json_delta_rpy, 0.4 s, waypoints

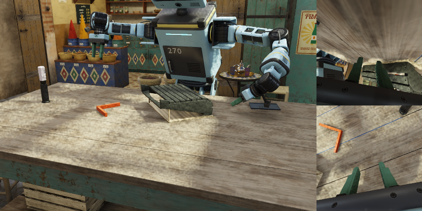R 487 -375 252, 26 0 -97, 0 -100 0, 44. L 393 418 52, -23 -73 -64, 96 -29 -1, 30. Base. Camera 1779 731 498, -83 -45 -32, -48 88 -1

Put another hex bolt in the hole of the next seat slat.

{"right": {"position": {"x": -1.7, "y": 3.8, "z": 2.3}, "rotation": {"roll": -0.3, "pitch": -0.1, "yaw": 0.0}}, "left": {"position": {"x": -1.8, "y": 3.5, "z": -0.7}, "rotation": {"roll": -0.2, "pitch": -0.1, "yaw": 0.1}}, "base": {"forward": -26.5, "left": 42.2, "turn_left": 10.0}}
